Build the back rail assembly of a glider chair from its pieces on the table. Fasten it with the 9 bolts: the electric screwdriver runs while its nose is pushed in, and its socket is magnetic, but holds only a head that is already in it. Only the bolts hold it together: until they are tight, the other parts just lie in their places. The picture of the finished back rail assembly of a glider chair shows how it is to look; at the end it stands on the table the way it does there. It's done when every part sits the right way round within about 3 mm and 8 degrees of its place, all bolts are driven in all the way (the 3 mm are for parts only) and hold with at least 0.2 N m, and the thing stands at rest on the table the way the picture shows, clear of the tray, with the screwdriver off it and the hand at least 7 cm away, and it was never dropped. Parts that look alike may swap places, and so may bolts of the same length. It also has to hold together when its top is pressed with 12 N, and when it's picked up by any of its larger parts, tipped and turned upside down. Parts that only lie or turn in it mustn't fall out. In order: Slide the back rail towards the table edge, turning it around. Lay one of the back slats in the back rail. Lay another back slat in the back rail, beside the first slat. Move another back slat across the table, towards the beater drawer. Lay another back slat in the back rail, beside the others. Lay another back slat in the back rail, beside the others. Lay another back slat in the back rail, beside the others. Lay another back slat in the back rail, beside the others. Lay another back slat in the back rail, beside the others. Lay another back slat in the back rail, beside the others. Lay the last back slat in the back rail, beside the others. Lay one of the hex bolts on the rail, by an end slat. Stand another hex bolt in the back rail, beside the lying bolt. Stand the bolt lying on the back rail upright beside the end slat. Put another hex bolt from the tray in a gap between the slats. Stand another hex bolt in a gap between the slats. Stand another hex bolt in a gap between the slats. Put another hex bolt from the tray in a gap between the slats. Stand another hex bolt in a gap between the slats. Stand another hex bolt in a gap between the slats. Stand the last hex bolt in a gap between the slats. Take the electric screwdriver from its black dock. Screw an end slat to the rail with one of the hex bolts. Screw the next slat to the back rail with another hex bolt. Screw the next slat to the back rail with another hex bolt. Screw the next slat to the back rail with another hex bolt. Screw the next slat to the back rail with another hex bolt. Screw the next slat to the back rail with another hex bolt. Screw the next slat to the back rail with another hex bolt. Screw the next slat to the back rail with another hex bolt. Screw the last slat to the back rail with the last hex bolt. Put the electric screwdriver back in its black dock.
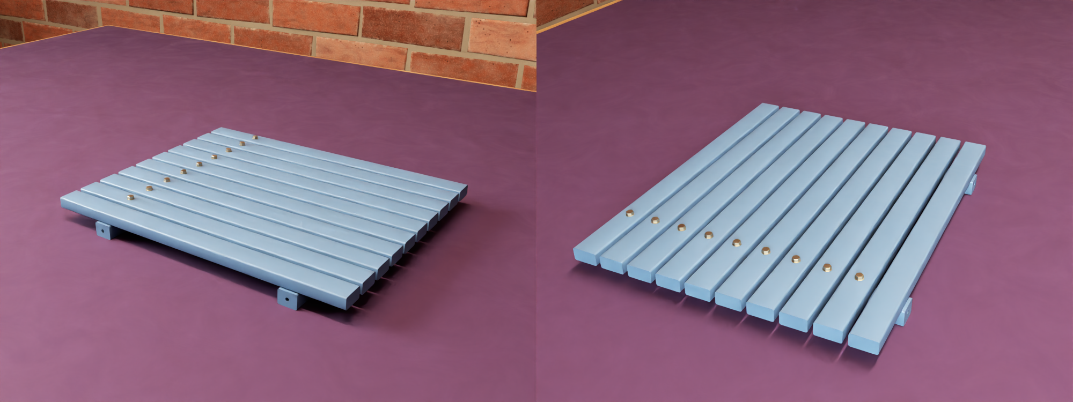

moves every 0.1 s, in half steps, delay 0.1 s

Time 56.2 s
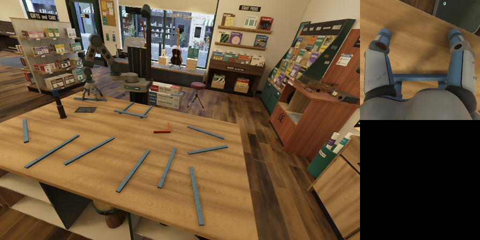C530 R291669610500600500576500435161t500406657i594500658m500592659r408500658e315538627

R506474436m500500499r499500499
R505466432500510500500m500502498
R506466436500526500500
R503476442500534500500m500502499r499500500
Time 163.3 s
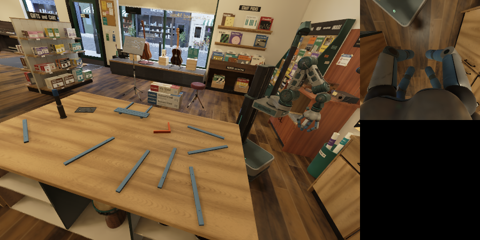C530 R771644503500600500551500414046t500468657i532500658m500533658r467500658e747528549

R523500508500494500500
R512502504500496500500
R504500500
hold
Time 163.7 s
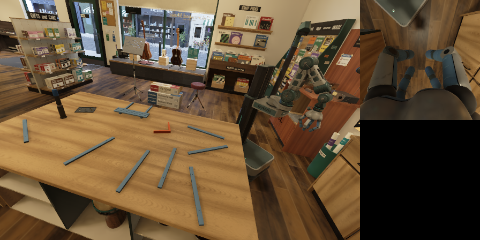C530 R774644504499600500554500416046t500468657i532500658m500533658r467500658e748528548

hold
hold
hold
hold
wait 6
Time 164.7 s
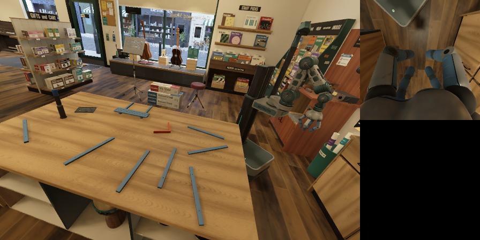C530 R774644504500600500554500416046t500468657i532500658m500533658r467500658e748528549

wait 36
E510501
E535503
E568506
E601509
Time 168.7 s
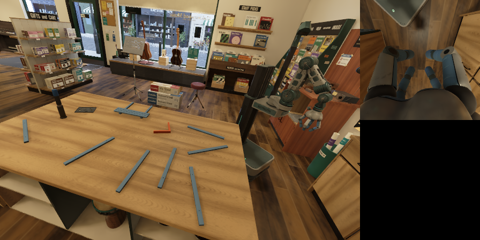C530 R774644504500600500554500416046t500468657i532500658m500533658r467500658e748528549

E624511
E633512
E628512
E610510
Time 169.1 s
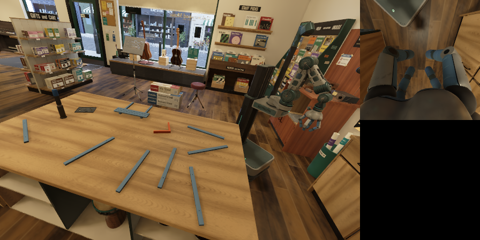C530 R774644504500600500554500416046t500468657i532500658m500533658r467500658e748528549

E579507
hold
hold
hold
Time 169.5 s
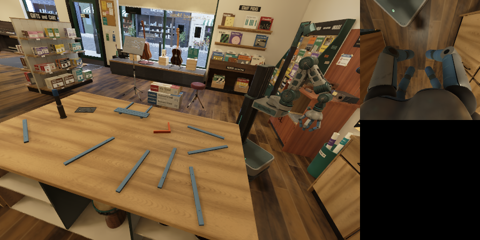C530 R774644504500600500554500416046t500468657i532500658m500533658r467500658e748528549

hold
hold
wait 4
R498500499 B503500496
R492500497500502500500 B510500486
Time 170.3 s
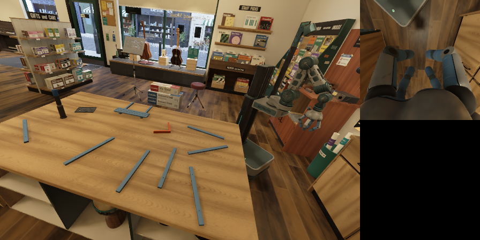C530 R774644504500600500554500416046t500468657i532500658m500533658r467500658e748528549

R483500494500506500500 B519500476
R475502491500508500500 B526500470
R477500496500506500500 B533499465
R479500498500506500500 B539499455
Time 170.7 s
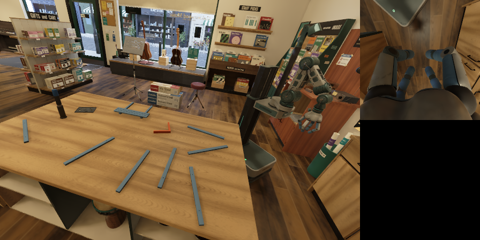C530 R764644493500600500541500409046t500468657i532500658m500533658r467500658e745528539

R478500496500508500500 B544499447
R477500499500508500500 B548499440
R478500502500506500500 B551498434
R479502501502506501500 B553498429
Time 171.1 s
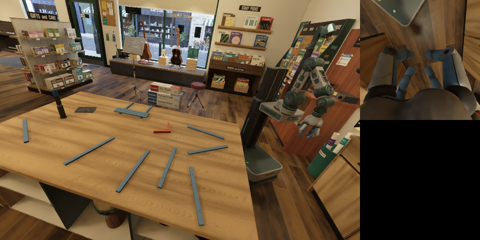C530 R750644476500600500521500402046t500468657i532500658m500533658r467500658e742528527

R481502501502506501500 B554498427
R489500502 B553498427
R495498503 B550498428
B547498432
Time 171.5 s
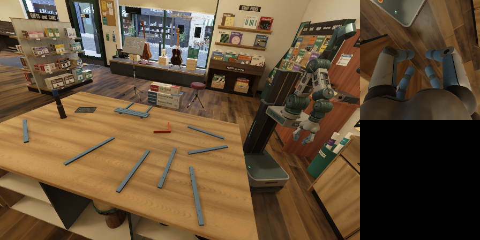C530 R728644458500600501495501400046t500468657i532500658m500533658r467500658e734528509

R504500498 B544498437
R510500494500496500500 B539499445
R515500491498494500500 B532499454
R521498490498492500500 B525500463
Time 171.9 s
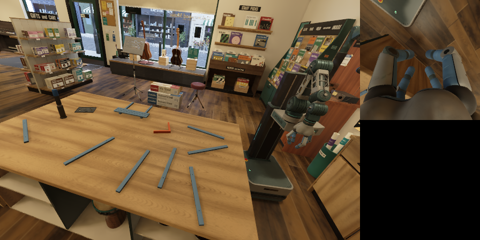C530 R710644446500600501477501403046t500468657i532500658m500533658r467500658e725528495

R523500489500492500500 B517500474
R526500484500492500500 B509500485
R528498485500490500500 B505500493
R526498487500492500500 B508500497
